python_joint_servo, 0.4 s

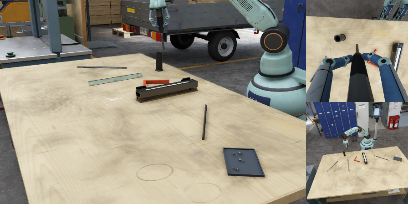R joints 55 31 57 5 92 -117, 326 -454 273, -11 4 -99, 46 89 -2, 23, tips 0 -19 145, 21 9 147, -15 10 145. Torso joints 155. Base. Camera 1169 1115 489, -42 -84 -34, -89 46 -1
arm.servo_j([0.953, 0.543, 0.988, 0.089, 1.601, -2.042])
arm.gripper.move(0.023)
arm.move_thumb(0.000, -0.019, 0.145)
arm.move_index(0.021, 0.009, 0.147)
arm.move_middle(-0.015, 0.010, 0.145)
torso.move(0.155)
base.move(0.000, 0.000, 0.000)

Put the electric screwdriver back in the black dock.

arm.servo_j([1.061, 0.726, 0.690, 0.138, 1.662, -1.801])
arm.gripper.move(0.008)
arm.move_thumb(0.000, 0.008, 0.129)
arm.move_index(-0.018, -0.012, 0.118)
arm.move_middle(0.017, -0.007, 0.120)
